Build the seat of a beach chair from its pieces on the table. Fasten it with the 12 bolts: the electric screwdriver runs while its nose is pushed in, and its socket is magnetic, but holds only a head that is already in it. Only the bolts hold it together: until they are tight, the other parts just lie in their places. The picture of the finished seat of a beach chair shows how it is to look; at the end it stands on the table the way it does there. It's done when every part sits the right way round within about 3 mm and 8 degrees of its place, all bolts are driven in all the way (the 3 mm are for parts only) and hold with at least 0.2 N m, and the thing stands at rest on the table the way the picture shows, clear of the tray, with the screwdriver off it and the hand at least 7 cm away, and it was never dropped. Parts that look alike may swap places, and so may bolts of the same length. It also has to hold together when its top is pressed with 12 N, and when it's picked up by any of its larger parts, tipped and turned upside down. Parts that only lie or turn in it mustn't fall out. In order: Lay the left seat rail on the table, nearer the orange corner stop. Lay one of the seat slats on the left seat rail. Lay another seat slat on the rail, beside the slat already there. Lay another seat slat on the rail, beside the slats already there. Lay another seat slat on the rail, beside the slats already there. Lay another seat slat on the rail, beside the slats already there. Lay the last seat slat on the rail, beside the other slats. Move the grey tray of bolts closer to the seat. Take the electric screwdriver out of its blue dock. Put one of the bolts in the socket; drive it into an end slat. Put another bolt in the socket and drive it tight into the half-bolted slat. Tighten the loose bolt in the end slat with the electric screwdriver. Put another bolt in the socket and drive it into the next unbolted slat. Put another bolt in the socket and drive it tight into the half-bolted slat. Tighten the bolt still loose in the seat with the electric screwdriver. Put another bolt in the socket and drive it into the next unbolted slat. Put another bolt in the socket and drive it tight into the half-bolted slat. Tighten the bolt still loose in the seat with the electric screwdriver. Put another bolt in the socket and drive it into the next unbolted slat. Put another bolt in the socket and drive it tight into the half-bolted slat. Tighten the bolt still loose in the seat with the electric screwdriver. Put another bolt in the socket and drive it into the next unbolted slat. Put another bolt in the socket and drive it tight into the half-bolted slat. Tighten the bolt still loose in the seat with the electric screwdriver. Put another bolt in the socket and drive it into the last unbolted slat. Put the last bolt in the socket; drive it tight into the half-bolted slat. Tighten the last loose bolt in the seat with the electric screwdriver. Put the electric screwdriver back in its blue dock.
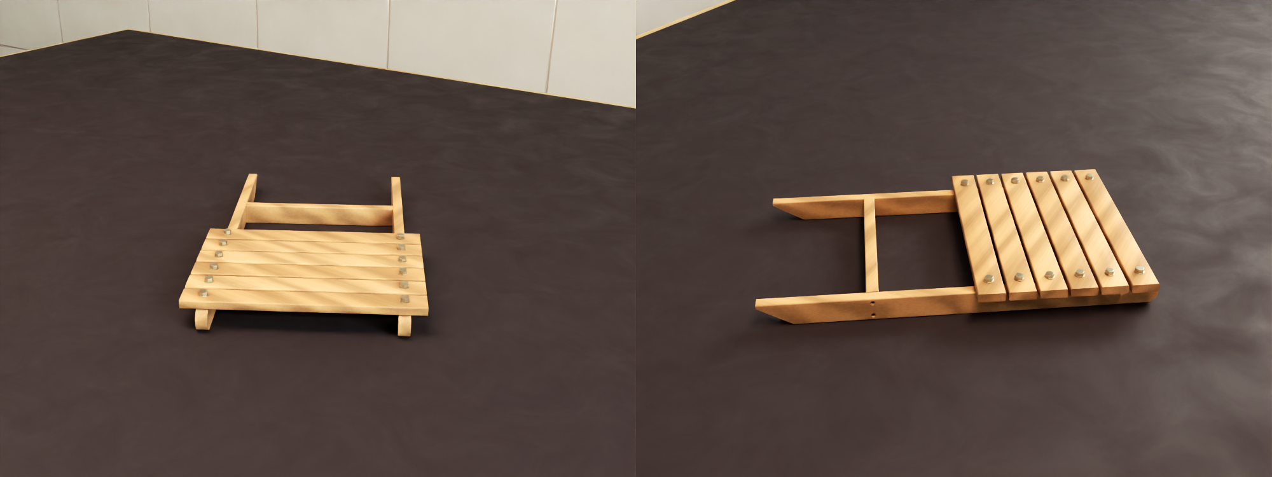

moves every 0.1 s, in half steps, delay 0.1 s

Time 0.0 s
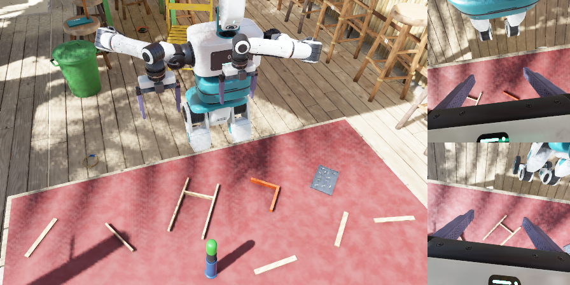C546 R450711497499600499595501530128e396659548 L526721535500600500595500532128e599669548

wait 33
L498500501
L495500503502498504500
L489502506505494509500e508502502
L485502510509490511500
L480500513510486515500e515500506
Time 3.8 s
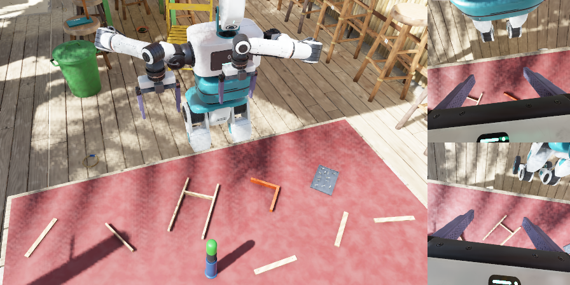C546 R450711497499600499595501530128e396659548 L525721535497600501594502534128e600669549

L473500517513482520500e518500508
L468496520518480524500e523502508
L460490522522476527500e525506509
L453484523526470531500e527506512
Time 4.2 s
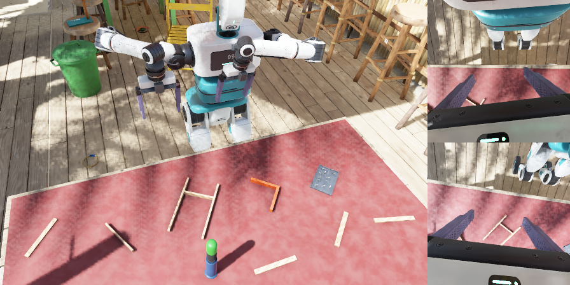C546 R450711497499600499595501530128e396659548 L519721539482598510588511546128e603670550

L450478525530466534500e533508514
L449466524535462535500e534506516
L446458523543458536500e535508517
L444448519548454537500e536508519
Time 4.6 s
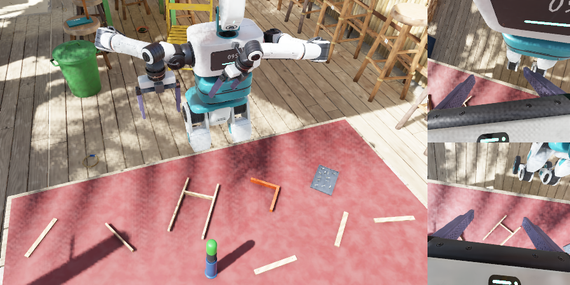C546 R450711497499600499595501530128e396659548 L509716544454586522569518570128e610671553

L445436512556450540500e538508520
L450430500564446538500e537510521
L457428485570444537500e535510522
L467430466574442535500e534510525
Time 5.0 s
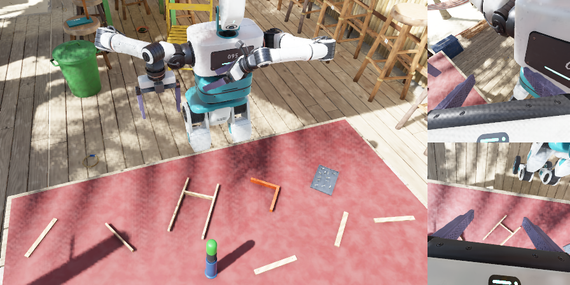C546 R450711497499600499595501530128e396659548 L497703546423557528533498594128e617672558

L482438442576440531500e534508525
L496450422582438528500e532510526
L512468402586434528500e532510526
L533492386589430524500
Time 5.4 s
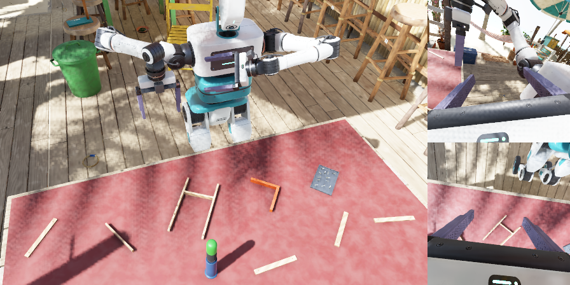C546 R450711497499600499595501530128e396659548 L493690534403523510496446584128e624673563

L556516373592426522500
L580542367595422523500
L607566370596418520500
L631584382596414520500e528498539
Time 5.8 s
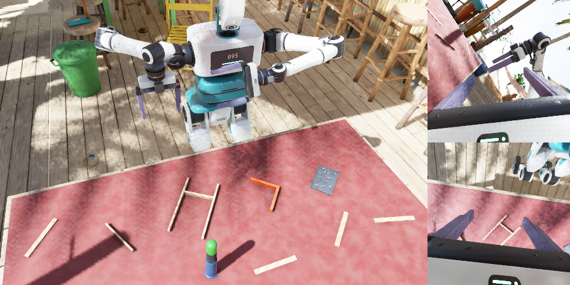C546 R450711497499600499595501530128e396659548 L505693507407512466480404519128e631676570

L648594405592412522500
L662604434589414524500
L666594461582414525500e525498541
L662586488577414524500
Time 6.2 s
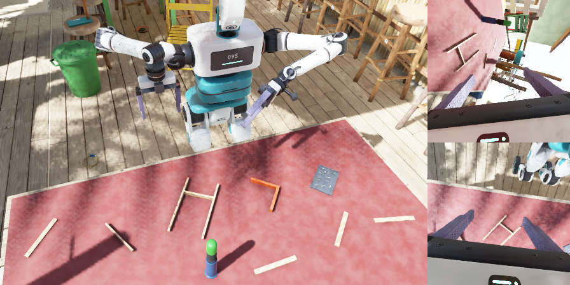C546 R450711497499600500595501530128e396659548 L537713488439536430512417446128e638677579

L656576514570414523500
L646566536564416524500
L631556556558420523500
L615548572555424520500
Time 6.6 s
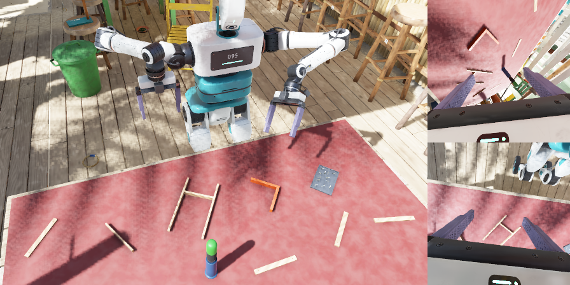C546 R450711497499600499595501530128e396659548 L571731491475567430567460437128e642678588

L598540583551430518500
L581530590549436514500
L566522591545440512500
L554514589540446510500
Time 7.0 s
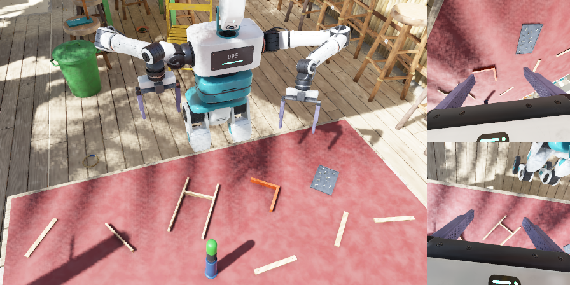C546 R450711497499600500595501530128e396659548 L593740509495589454596492474128e645678597

L543508586536454508500
L534504582532460505500
L526500572530466504500
L520496562526472502500
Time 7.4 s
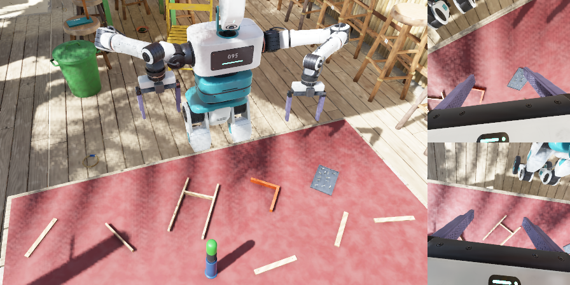C546 R450711497499600500595501530128e396659548 L602743529500598479599502510128e647679603

L516494550522478502500
L511494540517482502500
L507496528512486500500
L504498516506492499500
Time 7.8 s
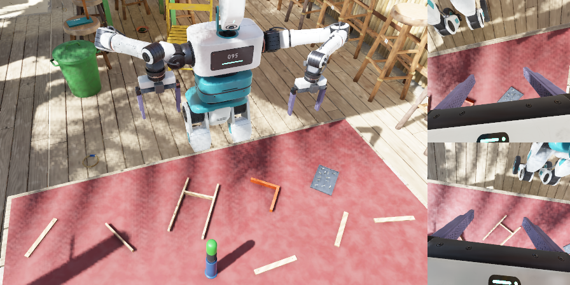C546 R450711497499600499595501530128e396659548 L605742541500600496596501528128e647679606

L502500508
L501500502
hold
hold
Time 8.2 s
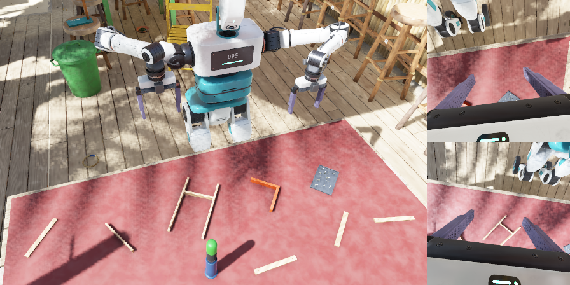C546 R450711497499600499595501530128e396659548 L606742544500600499595500532128e647679607

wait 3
R503502501501500497500
R508504502502502495500
R515508503501504490500
R523510505501506486500e495506507
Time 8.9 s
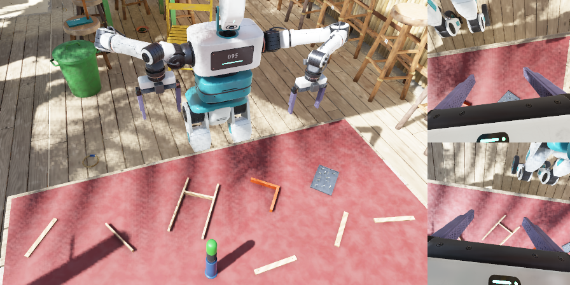C546 R451712498501600500595499530128e395660548 L606742543500600499595500532128e647679607

R533512509504508482500
R543512511505510477500e491508509
R550512511507512471500e488512511
R557508512508516466500e486518512
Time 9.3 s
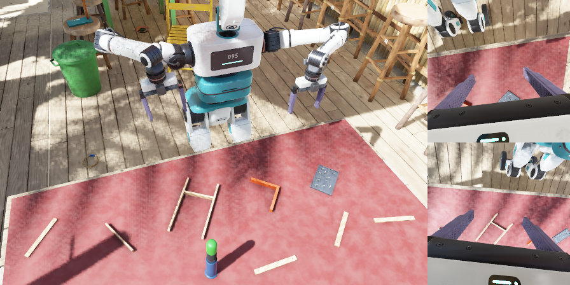C546 R458714500515599502596485524128e394662550 L606742543500600499595500532128e647679607

R566504512511518462500e486522512
R573498512514520458500e485526510
R580490513516524455500e483530511
R583480509520528450500e482532512
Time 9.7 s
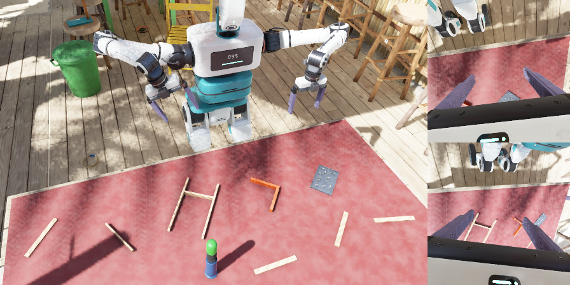C546 R472715502543590507590457508128e391666552 L606742543500600499595500532128e647680607

R585468506525532445500e481536511
R584458499528534443500e482540508
R580448492534536442500e485542506 Le501506497
R573440483542538440500e488544502
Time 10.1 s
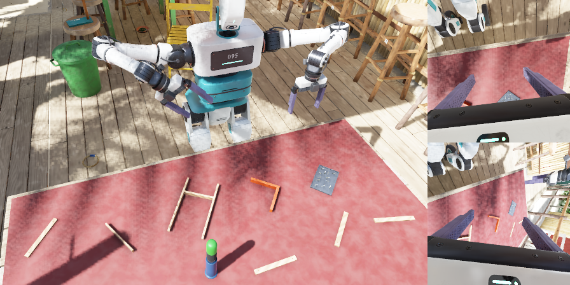C546 R490708504576565507565427478128e387673554 L606742543500600499595500532128e647679607

R562436472548540442500
R552438462555542442500
R539444451562542443500
R529458441569542446500e497546490
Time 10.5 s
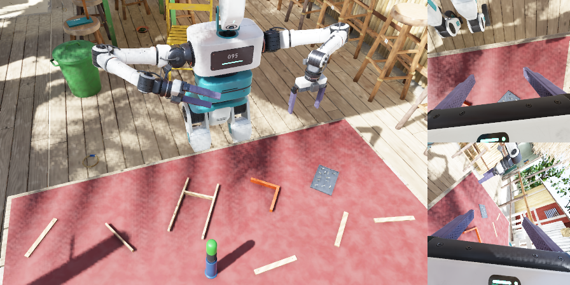C546 R504695499597525497517425436128e385683554 L606742543500600499595500532128e647680606

R522480436575542450500
R516504434582540455500
R512530434588538461500
R509556438597536465500
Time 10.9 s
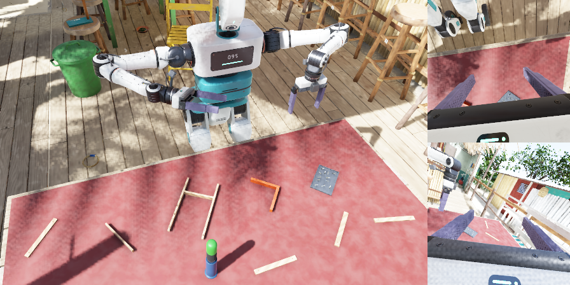C546 R510691485596498471472476407128e385692551 L606742543500600499595500532128e647680606

R506580444607536466500 L500500500e499498498
R503596451614538467500e516530466
R497600461617538468500e517514465 Le500506500
R487586468611542469500e516504466
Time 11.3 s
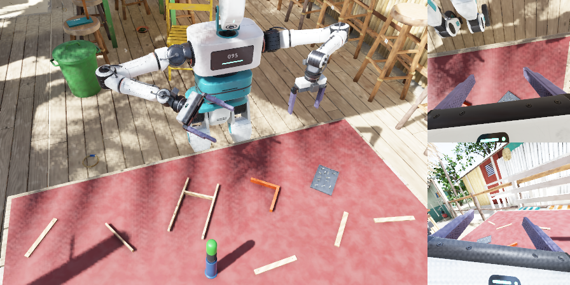C546 R511708473584509447452557433128e388701544 L606742543500600499595500532128e648680606

R483582477603542471500e516504471
R481570486594544471500e515496473
R478564494588548472500e515492473
R477556499582550475500e515492473
